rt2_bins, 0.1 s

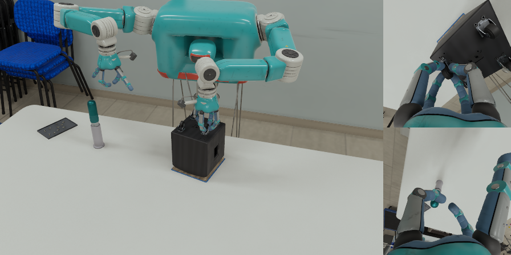R 404 -294 1060, 1 0 -100, 91 -42 1, 11, tips 0 -12 111, 97 0 108, 0 13 111, -96 0 108. L 493 74 974, 0 0 -100, -30 -95 0, 14, tips 0 14 122, 15 0 124, 0 -13 123, -17 0 123. Base. Camera 1586 237 1693, -82 -16 -55, -19 98 -1

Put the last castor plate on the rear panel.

0 128 128 128 128 128 128 232 128 128 128 128 128 128 128 128 128 128 128 128 128 128 127 129 128 127 254 128 128 128 128 128 128 128 128 128 128 128 128 128 128 128
